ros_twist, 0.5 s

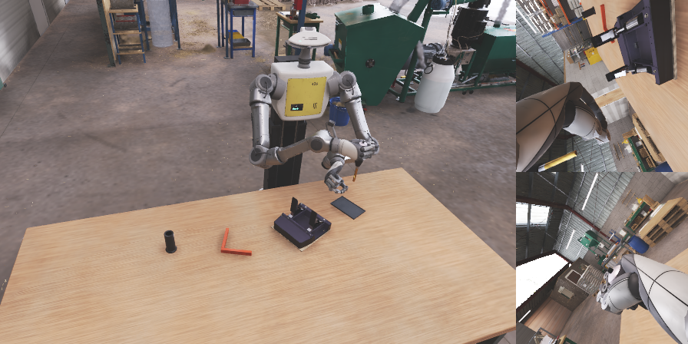R 717 78 1208, 3 100 5, 100 -4 3, 0, tips 22 61 117, 21 38 77, 6 37 76, -10 33 70. L 692 -12 964, 95 21 -24, -22 97 -4, 0, tips 19 -45 122, 20 -57 123, 7 -48 68, -11 -47 61. Base. Camera 1713 -692 1892, -78 22 -58, 25 97 4

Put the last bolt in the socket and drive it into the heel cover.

right_twist: {linear: {x: -0.067, y: -0.043, z: -0.086}, angular: {x: -0.01, y: 0.00, z: 0.35}}
right_gripper: {position: 0.000}
right_thumb: {thumb_x: 0.000, thumb_y: 0.000, thumb_z: 0.000}
right_index: {index_x: 0.000, index_y: 0.000, index_z: 0.000}
right_middle: {middle_x: 0.000, middle_y: 0.000, middle_z: 0.000}
right_ring: {ring_x: 0.003, ring_y: 0.000, ring_z: 0.000}
left_twist: {linear: {x: 0.001, y: 0.001, z: 0.000}, angular: {x: 0.01, y: 0.00, z: -0.36}}
left_gripper: {position: 0.000}
left_thumb: {thumb_x: 0.000, thumb_y: 0.000, thumb_z: 0.000}
left_index: {index_x: 0.000, index_y: 0.000, index_z: 0.000}
left_middle: {middle_x: 0.000, middle_y: 0.000, middle_z: 0.000}
left_ring: {ring_x: 0.000, ring_y: 0.000, ring_z: 0.000}
cmd_vel: {linear: {x: 0.000, y: 0.000}, angular: {z: 0.000}}
